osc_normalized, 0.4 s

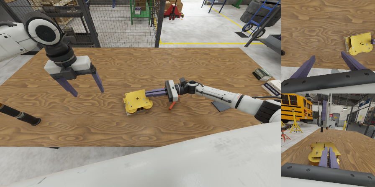R 468 -126 91, 17 96 -21, 98 -18 -4, 6. L 459 166 209, 0 0 -100, 0 -100 0, 110. Base. Head -12 54. Camera 142 -15 567, 58 -12 -81, -21 -98 0

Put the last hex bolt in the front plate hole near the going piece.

[-0.007, -0.005, -0.006, 0.000, 0.000, 0.000, 1.00, 0.000, 0.000, 0.000, 0.000, 0.000, 0.000, -0.72, 0.000, 0.000, 0.000, 0.000, 0.000]
